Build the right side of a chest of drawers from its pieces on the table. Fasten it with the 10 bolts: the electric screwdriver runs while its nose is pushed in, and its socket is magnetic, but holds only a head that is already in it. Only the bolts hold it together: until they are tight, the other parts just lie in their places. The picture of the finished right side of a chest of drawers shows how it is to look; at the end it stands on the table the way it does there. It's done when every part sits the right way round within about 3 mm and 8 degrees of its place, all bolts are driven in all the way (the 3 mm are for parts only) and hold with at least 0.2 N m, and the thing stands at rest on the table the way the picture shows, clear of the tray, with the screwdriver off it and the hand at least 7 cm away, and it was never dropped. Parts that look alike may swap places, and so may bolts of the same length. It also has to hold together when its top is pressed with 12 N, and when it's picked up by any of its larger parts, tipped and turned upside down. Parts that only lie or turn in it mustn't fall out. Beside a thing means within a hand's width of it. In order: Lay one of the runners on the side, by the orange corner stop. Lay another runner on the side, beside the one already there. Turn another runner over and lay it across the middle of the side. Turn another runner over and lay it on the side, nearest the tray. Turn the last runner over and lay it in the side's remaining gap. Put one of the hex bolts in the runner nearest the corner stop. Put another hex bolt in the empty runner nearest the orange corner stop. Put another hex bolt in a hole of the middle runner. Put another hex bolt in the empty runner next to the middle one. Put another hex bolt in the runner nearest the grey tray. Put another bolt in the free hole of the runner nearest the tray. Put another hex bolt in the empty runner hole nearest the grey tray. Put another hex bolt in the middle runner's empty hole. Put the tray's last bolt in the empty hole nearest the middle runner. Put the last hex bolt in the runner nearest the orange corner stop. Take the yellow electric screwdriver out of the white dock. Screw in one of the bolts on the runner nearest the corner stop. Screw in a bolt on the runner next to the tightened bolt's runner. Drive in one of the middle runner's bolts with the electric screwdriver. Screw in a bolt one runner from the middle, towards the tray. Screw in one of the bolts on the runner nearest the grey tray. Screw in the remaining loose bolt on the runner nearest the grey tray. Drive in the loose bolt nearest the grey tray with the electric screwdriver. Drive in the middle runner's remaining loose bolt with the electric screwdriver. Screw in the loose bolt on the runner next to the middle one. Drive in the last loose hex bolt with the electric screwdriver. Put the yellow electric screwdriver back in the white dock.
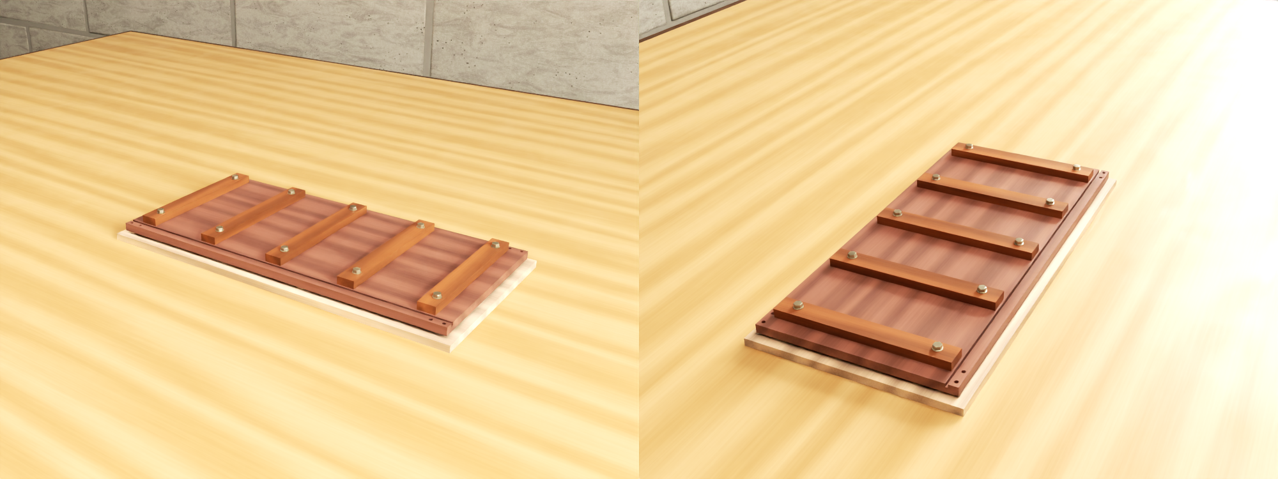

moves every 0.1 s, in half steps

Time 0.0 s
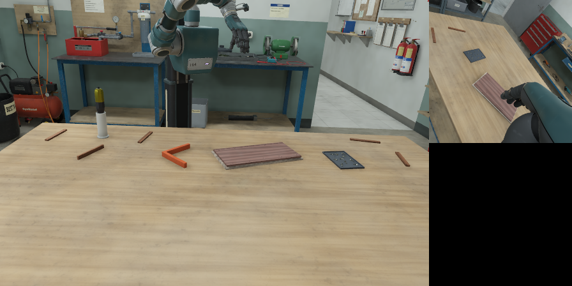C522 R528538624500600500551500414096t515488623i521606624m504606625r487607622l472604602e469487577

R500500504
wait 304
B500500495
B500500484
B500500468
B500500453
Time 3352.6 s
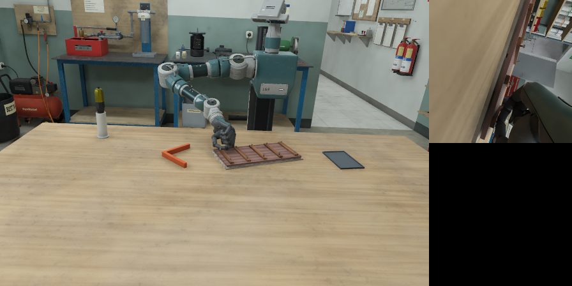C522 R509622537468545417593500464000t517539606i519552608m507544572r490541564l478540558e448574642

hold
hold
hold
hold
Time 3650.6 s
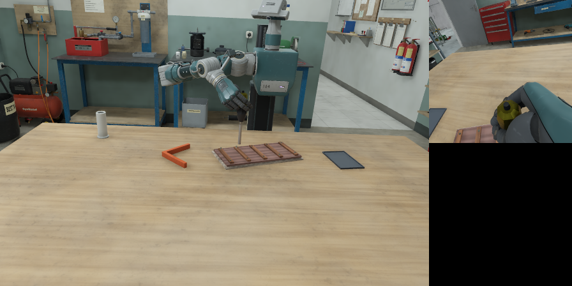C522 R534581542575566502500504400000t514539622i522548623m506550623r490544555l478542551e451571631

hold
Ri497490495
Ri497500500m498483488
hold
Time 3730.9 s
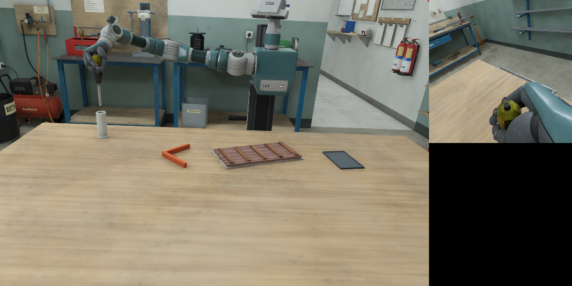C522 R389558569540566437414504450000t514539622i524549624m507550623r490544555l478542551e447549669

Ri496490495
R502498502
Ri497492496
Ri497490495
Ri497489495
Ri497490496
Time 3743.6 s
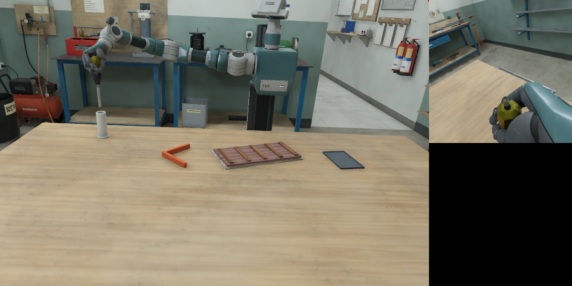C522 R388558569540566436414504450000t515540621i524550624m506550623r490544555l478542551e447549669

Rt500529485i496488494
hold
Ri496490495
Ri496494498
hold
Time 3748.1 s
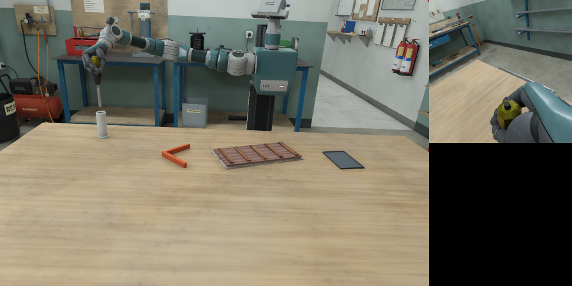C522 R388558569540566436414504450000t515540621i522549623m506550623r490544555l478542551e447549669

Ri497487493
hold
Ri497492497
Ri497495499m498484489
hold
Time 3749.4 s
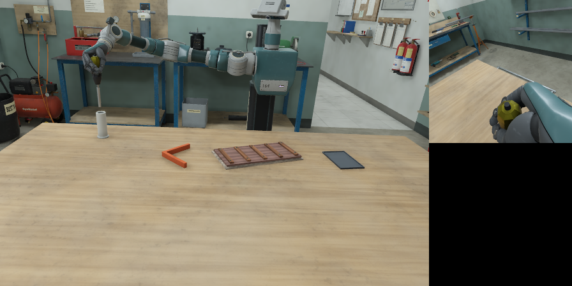C522 R388558569540566436414504450000t515540621i524547623m506550623r490544555l478542551e447549669

Ri497492497
Rm498484489
Ri497491496
Rm498485489
hold
Ri496492496
hold
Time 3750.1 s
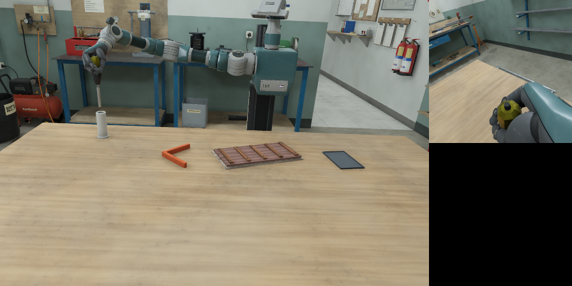C522 R388558569540566436413504450000t515540621i524548623m506550623r490544555l478542551e447549669

Ri496491496
Ri497488494
Ri497486493
Ri497487494
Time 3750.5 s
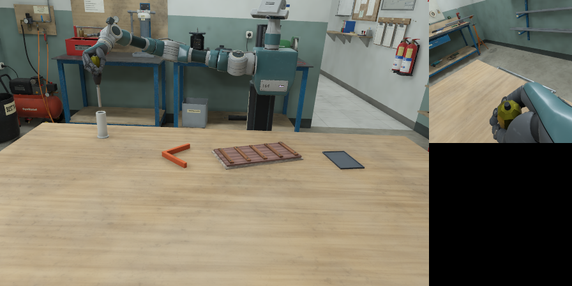C522 R388558569540566436413504450000t515540621i524548623m506550623r490544555l478542551e447549669

Ri497492496
Ri497486493
Ri498481491m498485490
Ri497489495
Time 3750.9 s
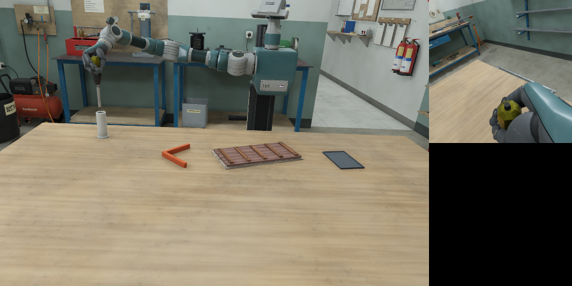C522 R388558569540566436414504450000t515540622i524547623m506550623r490544555l478542551e447549669

Ri497493497m498484489
Ri497491496
hold
Rm498485489
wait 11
R504498502
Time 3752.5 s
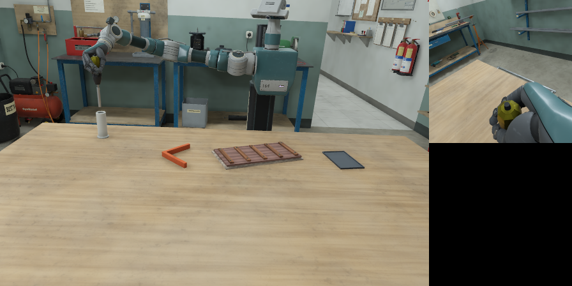C522 R388558569540566436413504450000t515540621i524548623m506550623r490544555l478542551e447549669

R504502504
R504506504
R504508506
R504508504
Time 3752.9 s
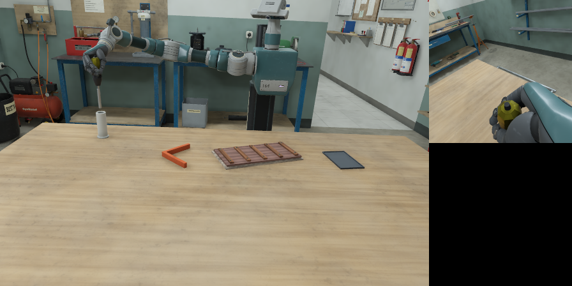C522 R388560569540566436414504450000t515540621i524548623m506550623r490544555l478542551e447549670

R504508504
R504508502
R504508502
R504508504
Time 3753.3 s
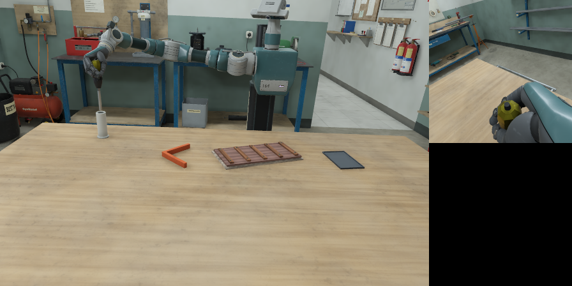C522 R388562569540566436414504450000t515540621i524548623m506550623r490544555l478542551e447549671

R504508504
R502508502
R502510502
R504510502
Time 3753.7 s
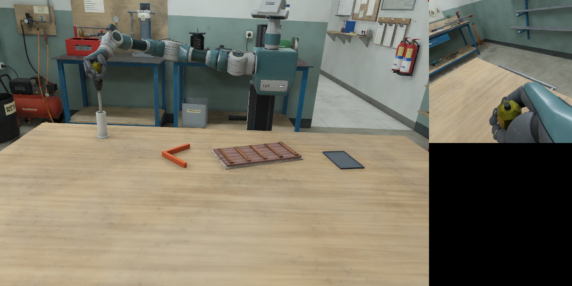C522 R388565569540566436414504450000t515540621i524548623m506550623r490544555l478542551e447549671

R504508502
R504508502
R502510502
R502510502
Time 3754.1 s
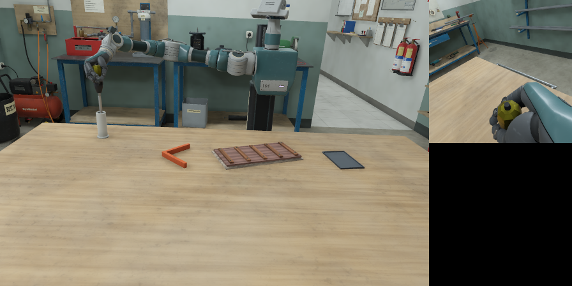C522 R389567569540566436414504450000t515540621i524548623m506550623r490544555l478542551e448549672

R502508502
R504508502
R504508502
R502510502
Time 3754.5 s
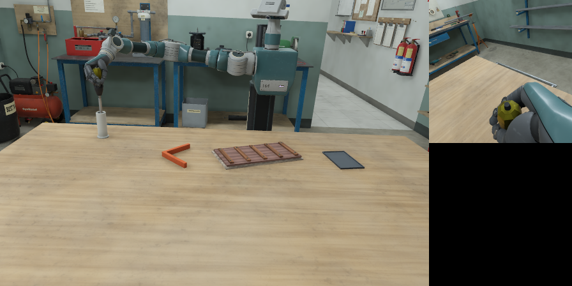C522 R389570569540566437414504450000t515540621i524548623m506550623r490544555l478542551e448549672

R500508502
R502510502
R502510502
R504508504
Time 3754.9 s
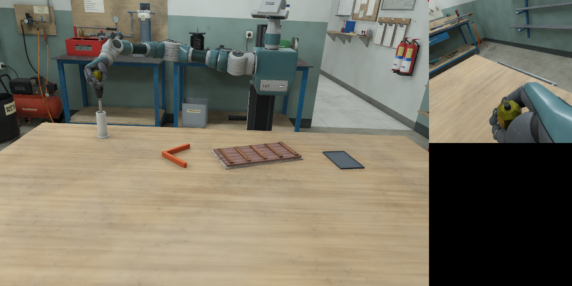C522 R388572569540566437414504450000t515540621i524548623m506550623r490544555l478542551e448549672

R502508504
R502510504
R502508502
R502508502
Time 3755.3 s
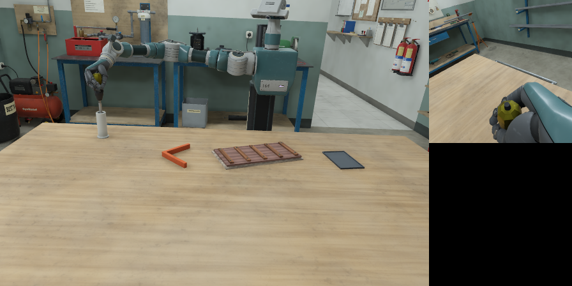C522 R388575569540566437414504450000t515540621i524548623m506550623r490544555l478542551e448550673

R504508502
R504510502
R504510502
R504508502
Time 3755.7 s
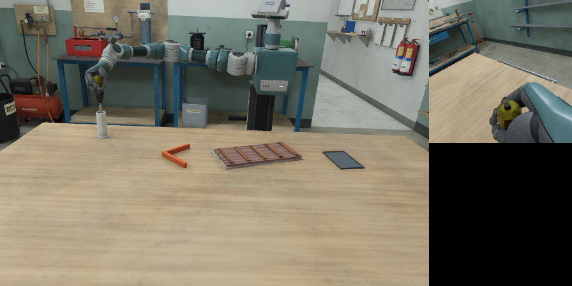C522 R388577569540566437414504450000t515540621i524548623m506550623r490544555l478542551e448550673

R504508502
R504508502
R502510502
R502508502
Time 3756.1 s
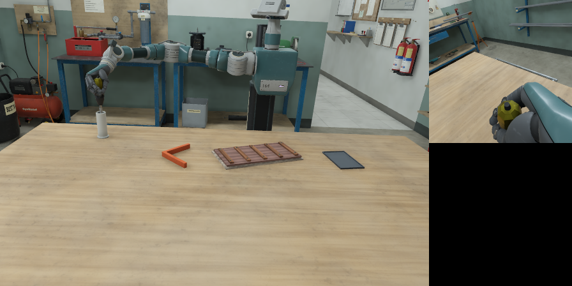C522 R389580569540566437414504450000t515540621i524548623m506550623r490544555l478542551e448550673

R502508502
R502508502t501529485
R502508502
R502508502i496490495
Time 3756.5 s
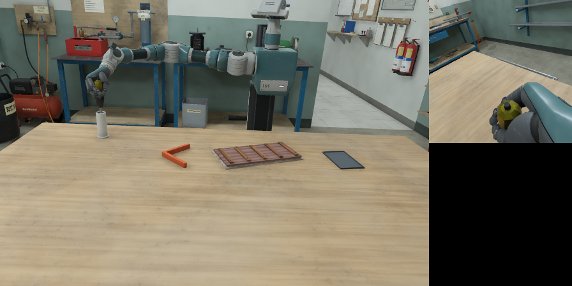C522 R388582569540566436414504450000t515540621i524548623m506550623r490544555l478542551e448551673

R502510502
R502510502t501529486
R502508502i496489495
R504508502
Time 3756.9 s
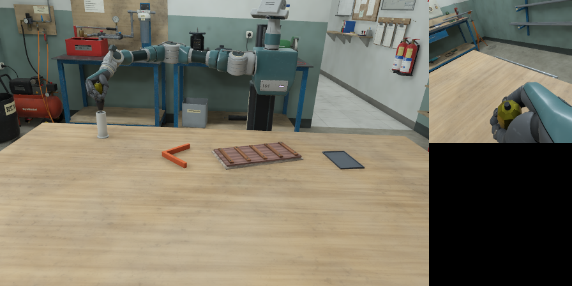C522 R388584569540566436414504450000t515540622i523548623m506550623r490544555l478542551e448551673

R504508502i497486493m498485490
R504508502t500529485i499479488
R504508502
R504510502i497485493
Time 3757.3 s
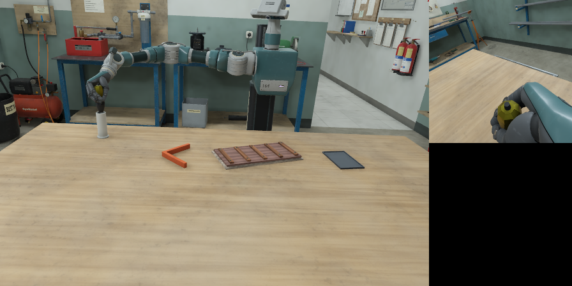C522 R389587569540566436414504450000t515540622i522547622m506550623r490544555l478542551e448551673

R502510502i497489495
R502508502
R502508502i497491496m498485489
R502508502i496498499
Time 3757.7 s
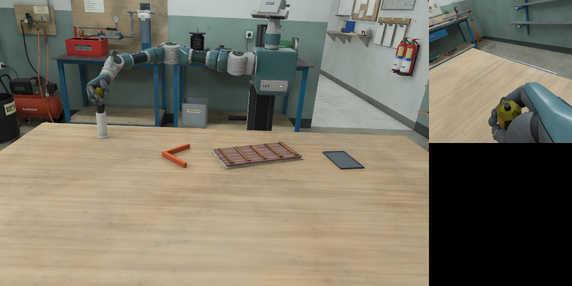C522 R388590569539566436413504450000t515540622i525546622m506550623r490544555l478542551e447552673

R502508502
R504510502i496494497
R502496502i496488494
R504496500t500528486i496487493
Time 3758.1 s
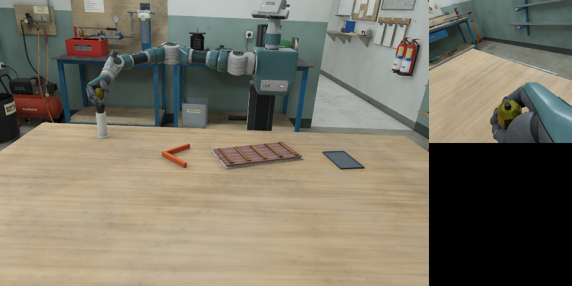C522 R388590569539567436414503450000t515540621i522549623m506550624r490544555l478542551e447552673

Ri497486493
Ri497486493
Ri497496499m498484489
Ri497492497
hold
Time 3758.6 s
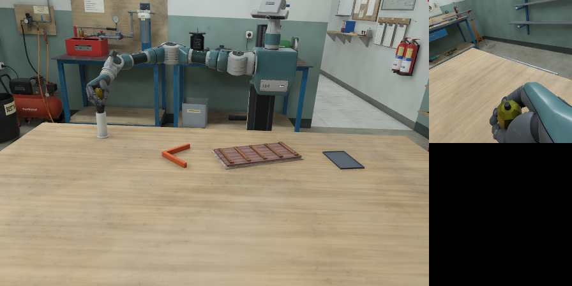C522 R388590569539566437414503450000t515540621i524549624m506550623r490544555l478542551e447552673

Ri496489495
Rm498485490
Ri496488494
Ri497487493
Ri497485492m498484489
Ri498481490
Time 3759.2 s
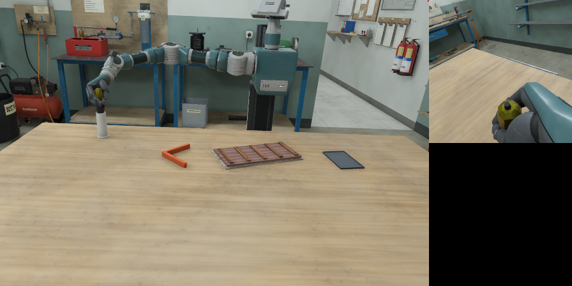C522 R388590569539566437414503450000t515540621i520550623m506550623r490544555l478542551e447552673

Rm498485489
Ri497486494
Ri497489495
Rt500529485i497490495
Ri496491495
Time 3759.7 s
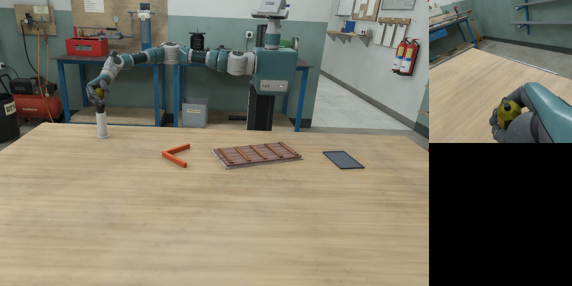C522 R388590569539566437414503450000t515540622i524547623m506550623r490544555l478542551e447552673

Ri497492496
Ri497489495
Rt500529486i497487494
Ri496492496
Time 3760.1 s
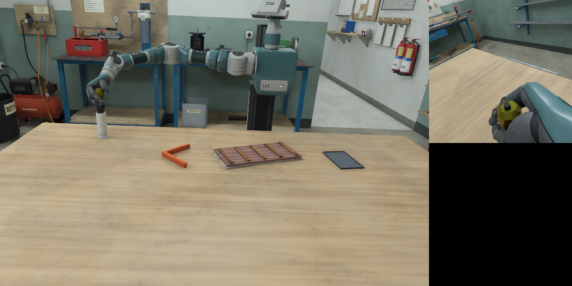C522 R388590569539566437414503450000t515540622i525547623m506550623r490544555l478542551e447552673

Ri496496498m498484489
Ri497493497
Ri497488494
Ri497487494
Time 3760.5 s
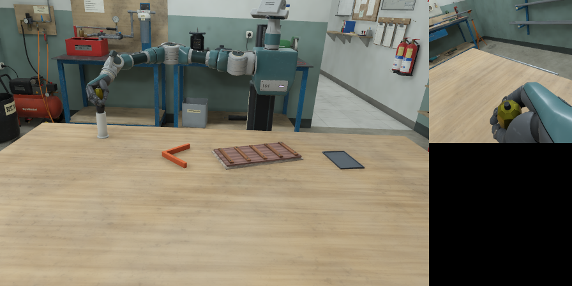C522 R388590569539566437414503450000t515540622i524549623m506550623r490544555l478542551e447552673

Ri496490495
Rt500529485i497494498
Ri497493497
Ri497488494
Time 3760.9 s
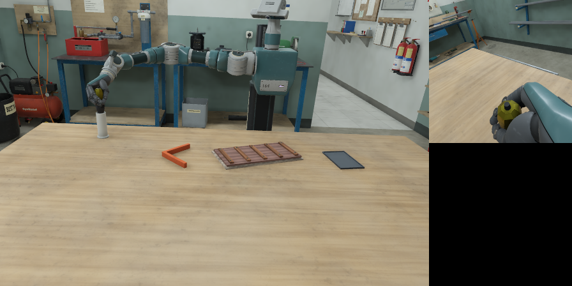C522 R388590569539566437414503450000t515540622i524548623m506550623r490544555l478542551e447552673

Ri496489495
Ri496491496
hold
Ri497488494
Ri497486493
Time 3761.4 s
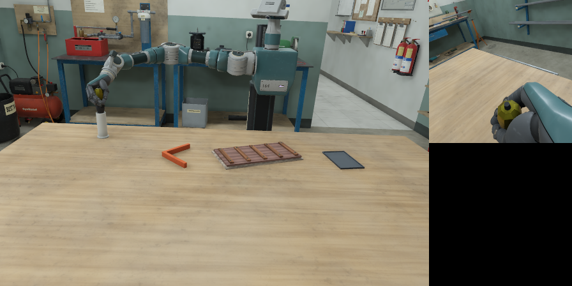C522 R388590569539566437414503450000t515540622i523549623m506550623r490544555l478542551e447552673

Ri497488494
Ri497495498
Ri497494498
Ri496497499
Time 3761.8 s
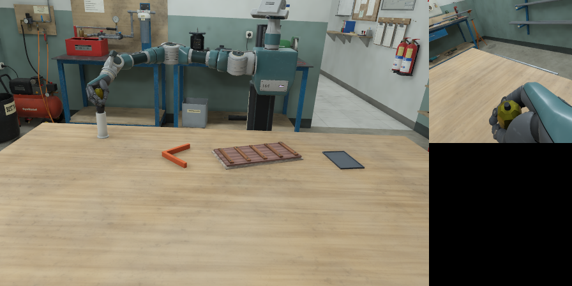C522 R388590569539566437414503450000t515540622i524549624m506550623r490544555l478542551e447552673

Ri496492497
Ri496489495
Ri496487493
hold
Ri496490495
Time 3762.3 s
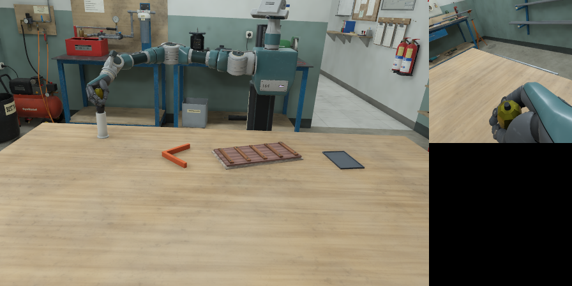C522 R388590569539566437414503450000t515540622i525547622m506550623r490544555l478542551e447552673

Ri497495498
hold
Ri497489495
R504498502t499517493i498493497m499491494
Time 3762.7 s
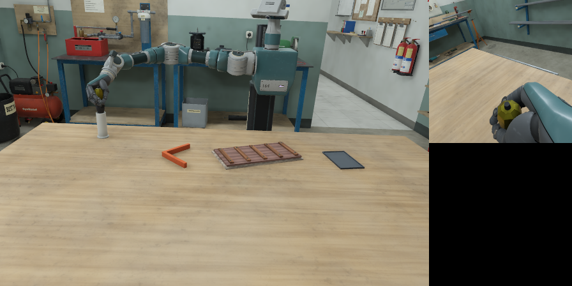C522 R388590569539566437414503450000t515540622i524548623m506550623r490544555l478542551e447552673

Rt500502500i499499500m500499500r500500501
Rt500499500i499501500m500501500
Rt500499500i499502500m499502500
Rt499499499i499502499m500502499
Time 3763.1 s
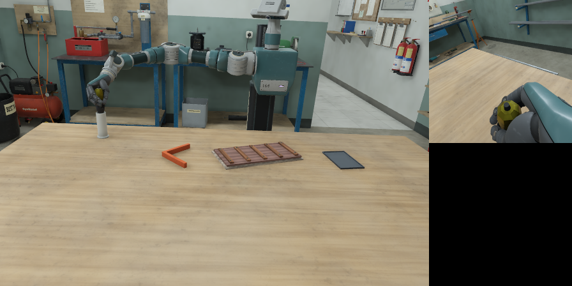C522 R388590569539566437414503450000t515537623i524550624m507552624r490544556l478542551e447552673

Rt499499499i500503499m500502499
Rt499490501i501513501m500513500r500498503l500499501
Rt500481502i501519502m500521500r500498504l501498505
Rt500477502i501522502m500528499r500497507l500499503
